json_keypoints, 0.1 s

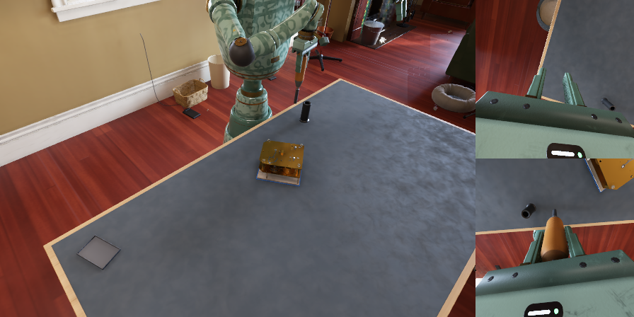R 370 -100 334, -3 2 -100, 13 -99 -2, 37. L 485 438 442, 30 14 -94, 10 -99 -12, 33. Base. Camera 1025 -1047 866, -54 50 -68, 68 74 0
{"right": {"points": [373.3, -102.9, 453.7, 366.2, -72.3, 334.5, 373.7, -128.6, 333.1]}, "left": {"points": [448.9, 420.9, 555.0, 487.7, 411.6, 438.8, 482.7, 463.6, 444.9]}, "base": [0.0, 0.0, 0.000]}

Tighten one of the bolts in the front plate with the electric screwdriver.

{"right": {"points": [380.4, -156.1, 454.4, 374.6, -131.3, 334.8, 380.8, -177.6, 334.0]}, "left": {"points": [448.7, 420.9, 555.1, 487.5, 411.7, 438.9, 482.4, 463.7, 445.0]}, "base": [0.0, 0.1, 0.000]}
